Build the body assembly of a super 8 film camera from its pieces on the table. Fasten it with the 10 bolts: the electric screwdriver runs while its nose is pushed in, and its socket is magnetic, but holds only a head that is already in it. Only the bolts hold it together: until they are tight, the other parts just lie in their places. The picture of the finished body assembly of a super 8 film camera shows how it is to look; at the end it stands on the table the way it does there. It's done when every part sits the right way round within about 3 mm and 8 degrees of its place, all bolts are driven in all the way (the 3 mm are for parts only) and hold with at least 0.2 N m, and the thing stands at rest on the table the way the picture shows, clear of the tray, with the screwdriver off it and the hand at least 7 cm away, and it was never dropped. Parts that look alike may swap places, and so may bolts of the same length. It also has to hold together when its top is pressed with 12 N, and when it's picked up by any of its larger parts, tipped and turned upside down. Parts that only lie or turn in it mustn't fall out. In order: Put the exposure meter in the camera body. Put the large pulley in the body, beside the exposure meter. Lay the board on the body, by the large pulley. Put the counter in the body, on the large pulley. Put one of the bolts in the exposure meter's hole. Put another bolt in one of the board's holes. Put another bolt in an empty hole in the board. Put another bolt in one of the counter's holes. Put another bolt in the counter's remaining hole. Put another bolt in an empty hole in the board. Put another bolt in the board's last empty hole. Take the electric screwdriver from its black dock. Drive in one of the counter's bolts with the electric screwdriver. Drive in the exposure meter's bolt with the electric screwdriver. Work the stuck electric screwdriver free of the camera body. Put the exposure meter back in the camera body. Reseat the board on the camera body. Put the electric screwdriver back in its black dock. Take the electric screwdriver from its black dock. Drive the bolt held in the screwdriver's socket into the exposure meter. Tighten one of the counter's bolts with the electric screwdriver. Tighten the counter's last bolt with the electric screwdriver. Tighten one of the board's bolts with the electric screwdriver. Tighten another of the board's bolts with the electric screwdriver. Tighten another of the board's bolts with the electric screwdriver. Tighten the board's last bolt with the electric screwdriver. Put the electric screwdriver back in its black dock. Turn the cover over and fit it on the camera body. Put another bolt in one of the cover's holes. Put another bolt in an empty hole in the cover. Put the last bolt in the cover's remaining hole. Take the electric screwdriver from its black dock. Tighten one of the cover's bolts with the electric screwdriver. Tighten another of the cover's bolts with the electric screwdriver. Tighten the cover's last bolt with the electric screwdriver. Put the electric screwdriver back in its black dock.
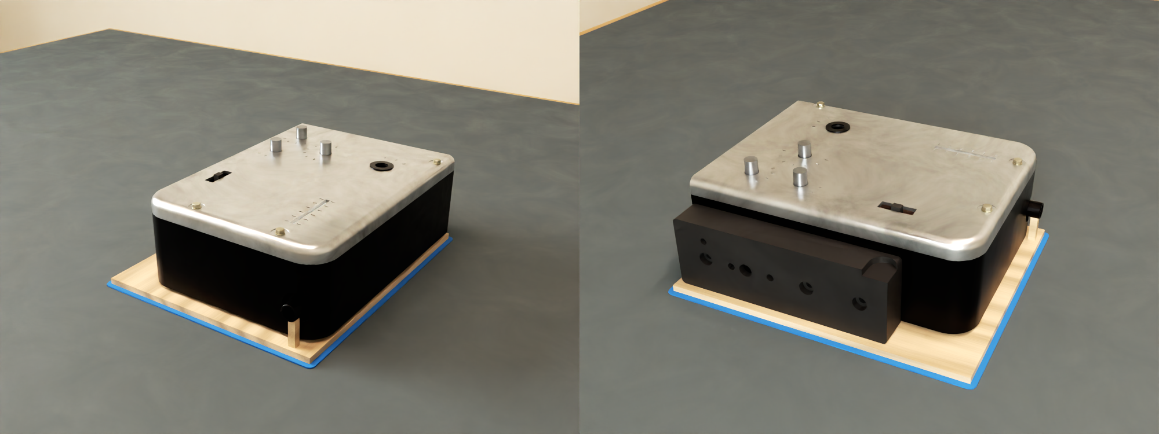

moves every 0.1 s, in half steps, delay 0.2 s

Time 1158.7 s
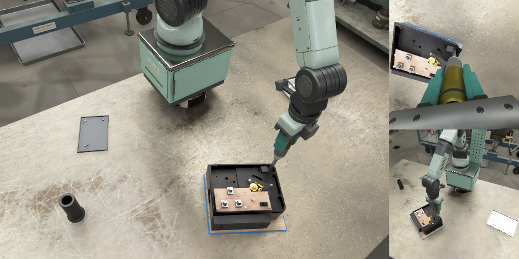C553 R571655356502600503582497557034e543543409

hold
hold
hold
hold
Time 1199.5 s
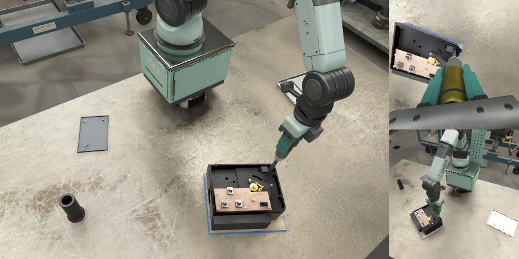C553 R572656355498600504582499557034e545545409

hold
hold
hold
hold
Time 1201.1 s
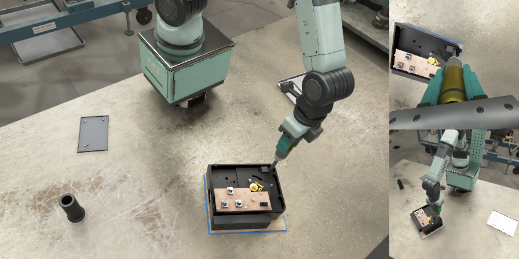C553 R572656355498600504582499557034e545545408

R497504502
R498500501500498500500
R497500502500498500500
R497498502499500498500
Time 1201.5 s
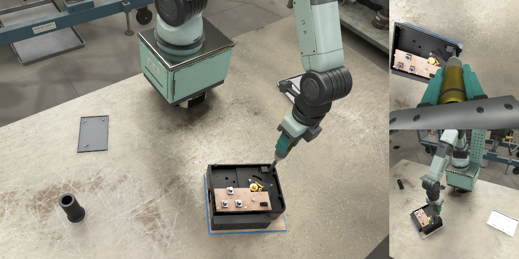C553 R572656355500600503583498556034e545544409

R495498503499500498500
R497498502
R498498501500500500500
hold
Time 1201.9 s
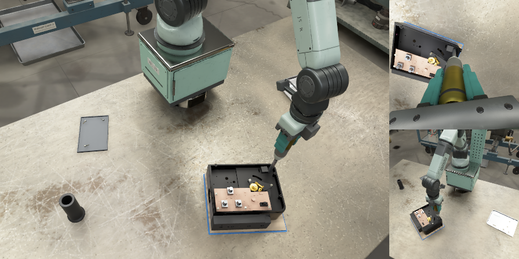C553 R571655356502600502582497557034e543543409

hold
hold
hold
hold
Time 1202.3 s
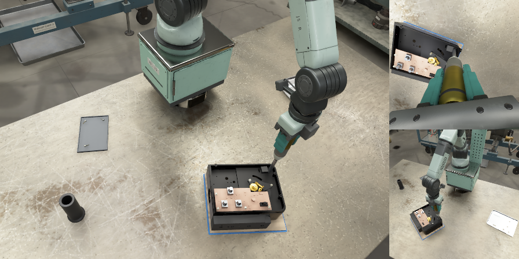C553 R571655356502600502582497557034e542543409

hold
hold
hold
hold
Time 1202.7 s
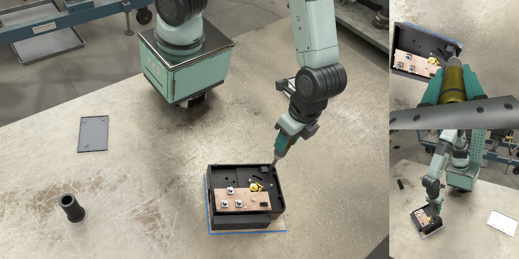C553 R571655356502600502582497557034e542543409

hold
hold
hold
hold
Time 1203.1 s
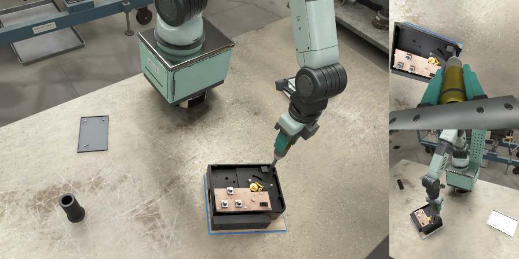C553 R571655356502600502582497557034e542543409

hold
hold
hold
hold
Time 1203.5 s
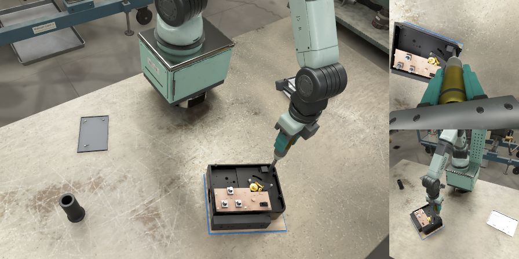C553 R571655356502600502582497557034e542543409

hold
hold
hold
hold
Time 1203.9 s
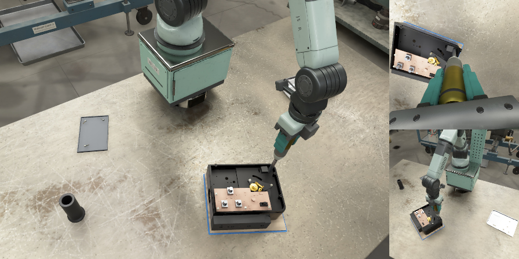C553 R571655356502600502582497557034e542543409

hold
hold
hold
hold
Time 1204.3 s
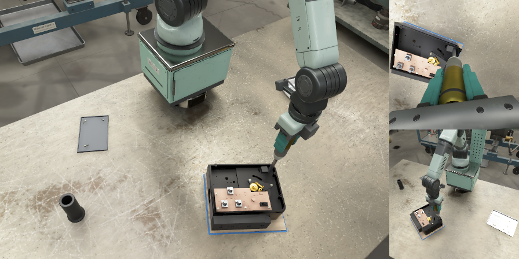C553 R571655356502600502582497557034e542543409

hold
hold
hold
hold
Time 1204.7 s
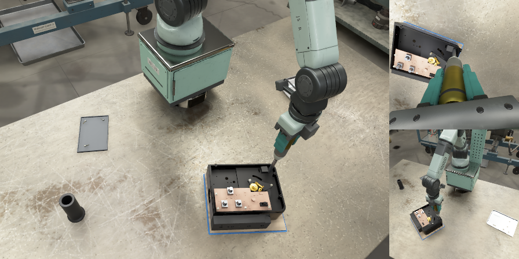C553 R571655356502600502582497557034e542543409

hold
hold
hold
hold
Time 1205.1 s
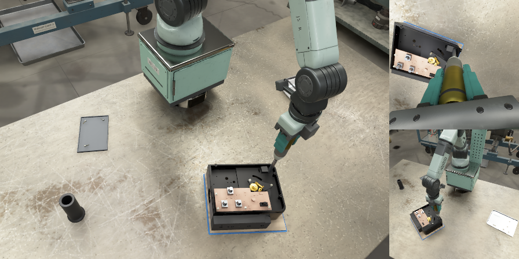C553 R571655356502600502582497557034e542543409

hold
hold
hold
hold
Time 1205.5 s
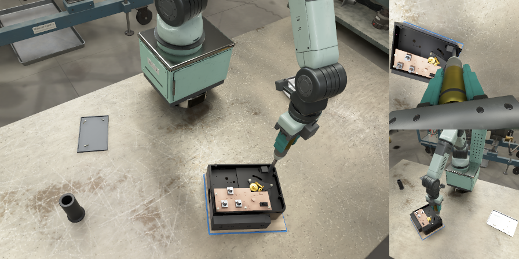C553 R571655356502600502582497557034e542543409

hold
hold
hold
hold
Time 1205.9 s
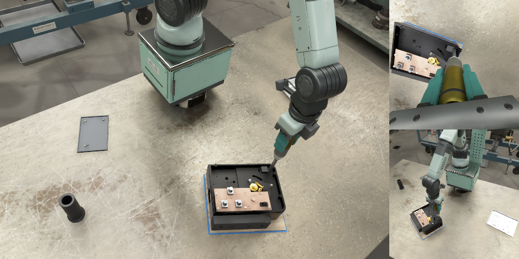C553 R571655356502600502582497557034e542543409

hold
hold
hold
hold
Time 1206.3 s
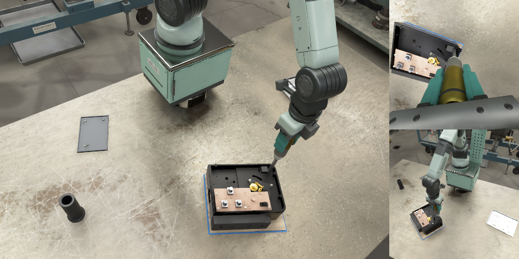C553 R571655356502600502582497557034e542543409

hold
hold
hold
hold
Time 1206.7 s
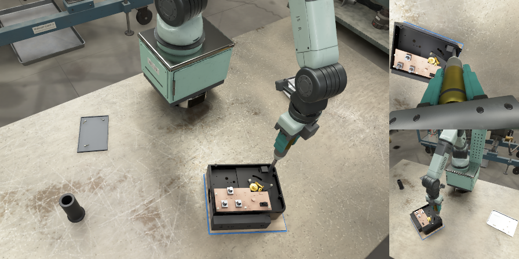C553 R571655356502600502582497557034e542543409

hold
hold
hold
hold
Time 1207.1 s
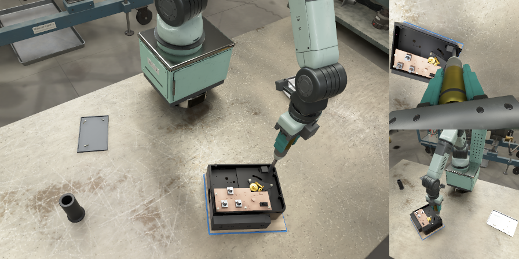C553 R571655356502600502582497557034e542543409

hold
hold
hold
hold
